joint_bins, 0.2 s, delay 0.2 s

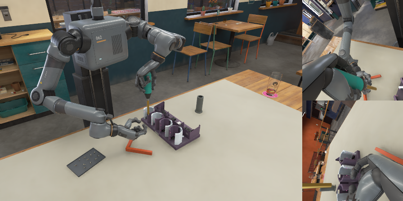R joints -13 34 -13 112 96 -42 46, 460 -108 107, -2 100 5, 85 4 -52, 5, tips 17 32 107, 25 61 109, 6 44 75, -13 40 66. L joints 67 33 -50 105 98 -85 -50, 468 -71 293, 16 1 -99, 61 78 11, 28, tips 17 -25 124, 26 -71 125, 6 -68 124, -14 -43 56. Torso joints 683. Base. Camera 1042 -695 731, -57 64 -51, 75 66 -1

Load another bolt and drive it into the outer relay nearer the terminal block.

113 149 140 142 112 128 134 14 128 128 128 128 128 128 128 128 128 128 128 128 131 129 132 103 136 113 95 35 128 128 128 128 128 128 128 128 128 128 128 128 128 128 128 128
